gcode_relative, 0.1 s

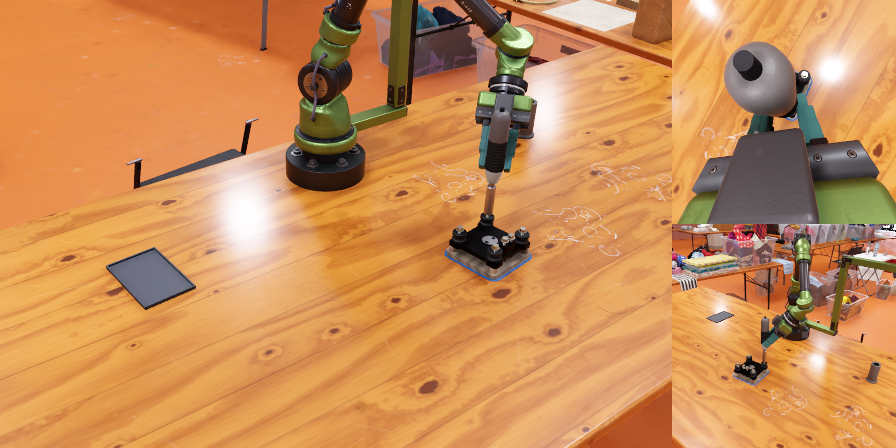R 375 105 156, 40 -51 -76, -78 -62 0, 33. Camera 1199 -852 815, -68 50 -54, 59 81 1

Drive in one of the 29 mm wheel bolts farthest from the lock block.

G91 G1 X0.0 Y0.0 Z0.0 A0.0 B0.0 C0.0 S0.0
